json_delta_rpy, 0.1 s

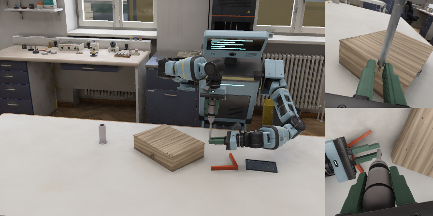R 558 -82 1050, 0 0 -100, -9 -100 0, 33. L 559 -74 896, -9 -98 -16, -100 9 1, 13. Base. Camera 2054 -68 1643, -92 -15 -37, -17 99 1

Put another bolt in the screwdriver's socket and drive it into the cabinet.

{"right": {"position": {"x": 0.0, "y": -0.1, "z": 3.1}, "grip": 0.00}, "left": {"position": {"x": 0.4, "y": 4.0, "z": 0.8}}}
